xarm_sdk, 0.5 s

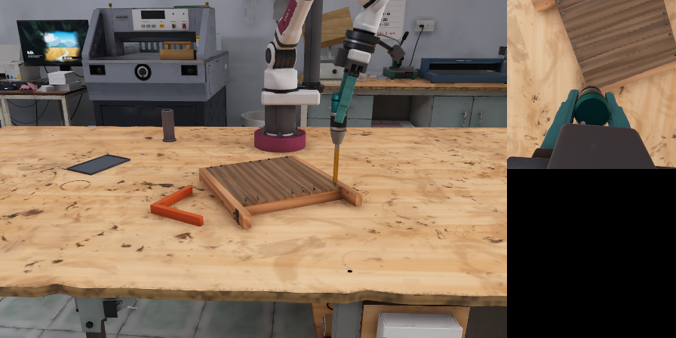R 448 114 198, 0 -24 -97, -100 0 0, 35. Camera 1349 -32 384, -94 -4 -33, -4 100 -1
arm.set_servo_cartesian([448.5, 113.9, 197.5, -179.9, -13.8, -90.2])
arm.set_gripper_position(376)

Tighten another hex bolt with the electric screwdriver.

arm.set_servo_cartesian([448.1, 114.1, 189.8, -180.0, -13.7, -90.2])
arm.set_gripper_position(270)
